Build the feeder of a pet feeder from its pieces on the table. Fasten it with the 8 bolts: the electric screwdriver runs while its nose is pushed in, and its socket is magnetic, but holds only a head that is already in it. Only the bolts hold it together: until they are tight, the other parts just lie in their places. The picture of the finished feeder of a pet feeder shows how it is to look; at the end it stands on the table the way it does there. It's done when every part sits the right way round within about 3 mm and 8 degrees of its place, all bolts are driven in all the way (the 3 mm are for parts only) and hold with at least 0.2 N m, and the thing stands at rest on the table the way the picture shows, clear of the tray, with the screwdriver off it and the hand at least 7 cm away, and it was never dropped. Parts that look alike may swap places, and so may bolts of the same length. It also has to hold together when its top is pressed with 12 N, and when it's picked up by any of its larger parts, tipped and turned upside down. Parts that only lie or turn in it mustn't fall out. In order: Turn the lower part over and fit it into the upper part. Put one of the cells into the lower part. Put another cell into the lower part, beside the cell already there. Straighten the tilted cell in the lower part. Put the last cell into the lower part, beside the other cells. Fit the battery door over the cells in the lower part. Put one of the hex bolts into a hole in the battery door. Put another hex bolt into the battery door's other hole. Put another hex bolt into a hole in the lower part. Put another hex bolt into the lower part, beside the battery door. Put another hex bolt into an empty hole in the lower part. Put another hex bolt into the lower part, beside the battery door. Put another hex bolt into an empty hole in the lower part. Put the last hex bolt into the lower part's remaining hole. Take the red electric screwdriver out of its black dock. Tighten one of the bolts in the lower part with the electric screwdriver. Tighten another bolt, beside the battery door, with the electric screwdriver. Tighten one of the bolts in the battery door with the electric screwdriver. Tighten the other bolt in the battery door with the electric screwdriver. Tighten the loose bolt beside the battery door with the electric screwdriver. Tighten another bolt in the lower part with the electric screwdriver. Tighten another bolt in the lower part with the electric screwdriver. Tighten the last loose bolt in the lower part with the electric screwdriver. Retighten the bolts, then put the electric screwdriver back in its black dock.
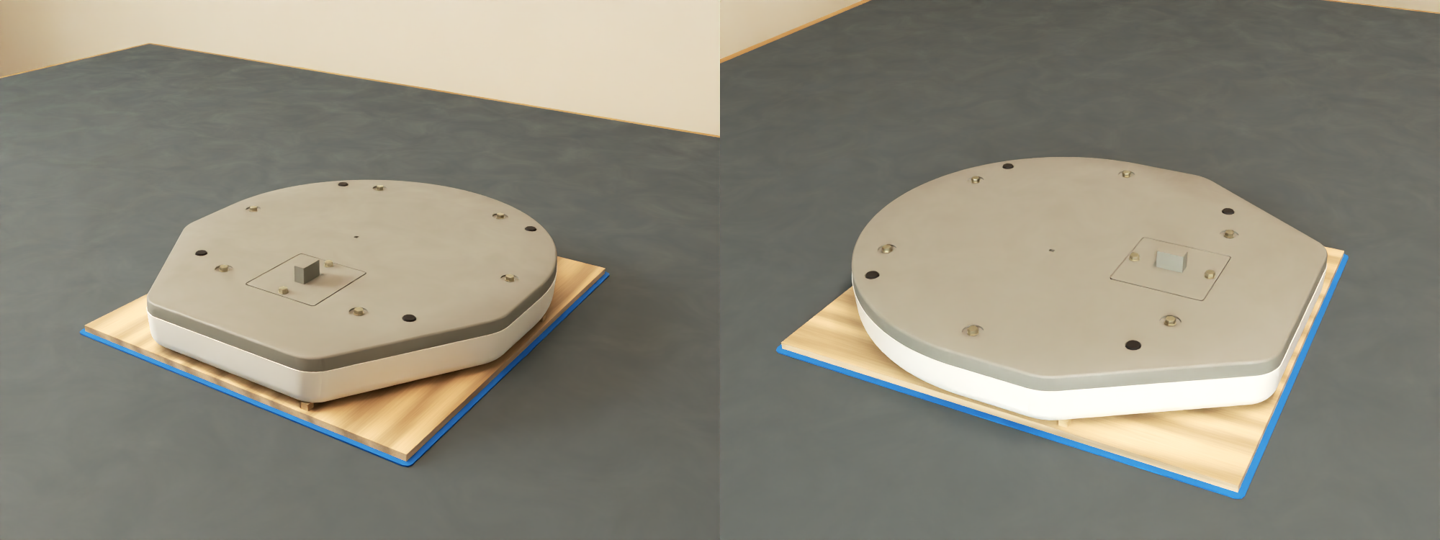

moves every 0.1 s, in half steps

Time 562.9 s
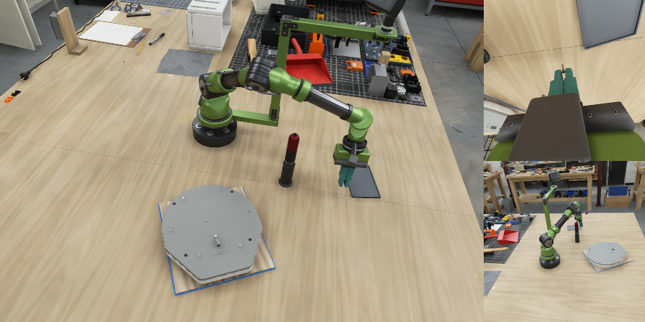C545 R587708435496597478599500483006e519626460

R401482436478552505500e454462504
R396480446479552509500
R393482451480554511500
R389486456482556512500
R387488463481556515500
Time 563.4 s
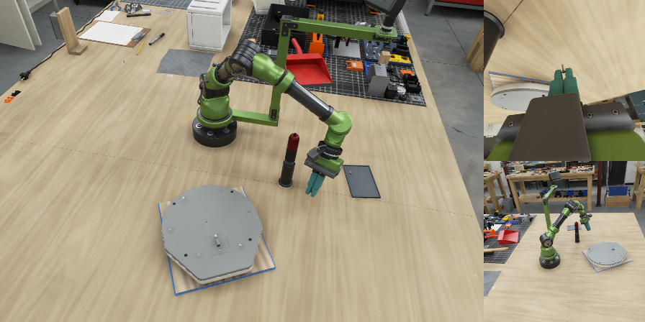C545 R558703422473591467578500437006e509617464

R385490470481556518500
R382490476482558520500e484492503
R380492482487560521500
R379494491489560522500
R382496501492560525500
